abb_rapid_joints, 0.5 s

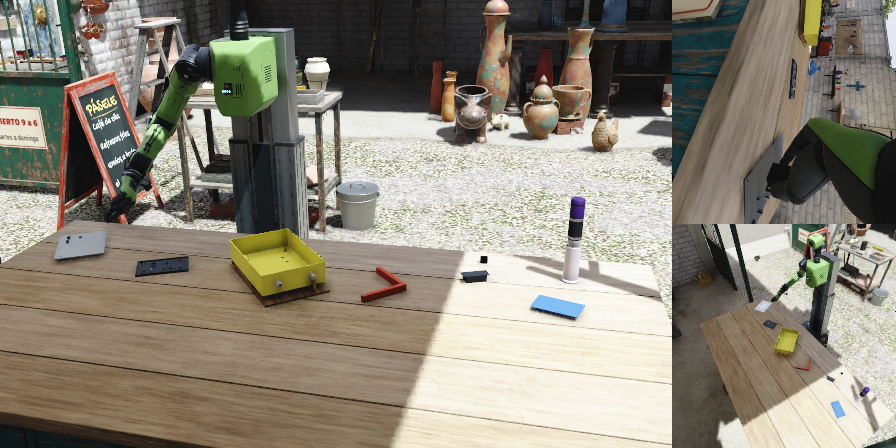R joints -30 39 115 -20 -30, 416 -336 820, 65 -51 -56, 62 78 2, 14, tips 15 26 125, 15 64 126, 6 45 63, -10 43 55. Torso joints 714. Base. Camera 2185 1025 1590, -88 -29 -37, -30 95 -3
MoveAbsJ [-30.5,38.7,115.3,-19.7,-30.4], vmax, fine, tool0;
g_MoveTo 13.5;
Set_thumb [15.3,26.0,124.7];
Set_index [15.4,64.3,125.9];
Set_middle [6.4,44.7,62.7];
Set_ring [-9.9,42.8,55.4];
Set_torso [713.6];
Set_base [0.0,0.0,0.0];

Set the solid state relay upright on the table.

MoveAbsJ [-30.5,38.3,114.6,-18.8,-31.0], vmax, fine, tool0;
g_MoveTo 0.0;
Set_thumb [16.9,44.0,119.7];
Set_index [18.0,46.6,119.9];
Set_middle [6.3,44.8,62.6];
Set_torso [766.0];
